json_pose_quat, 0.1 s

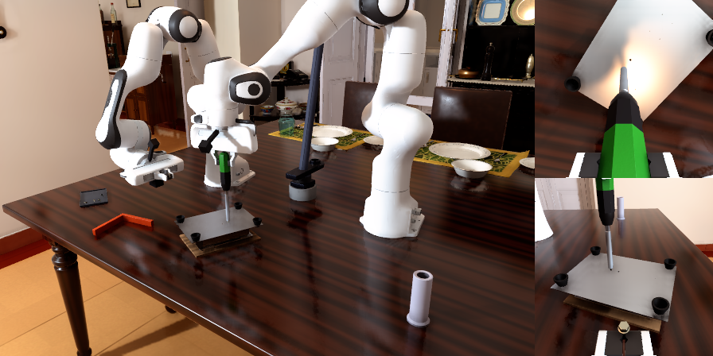R 420 -238 155, 4 99 -10, 100 -4 0, 2. L 397 2 244, 2 1 -100, 23 -97 -1, 28. Camera 1250 854 632, -73 -59 -35, -63 78 -2
{"right": {"position": [0.420, -0.238, 0.155], "rotation": [0.465, -0.536, -0.514, -0.482], "gripper": 0.002}, "left": {"position": [0.397, 0.002, 0.244], "rotation": [0.005, -0.993, -0.114, -0.013], "gripper": 0.028}}

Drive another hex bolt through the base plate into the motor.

{"right": {"gripper": 0.000}, "left": {"position": [0.397, 0.002, 0.243], "gripper": 0.000}}
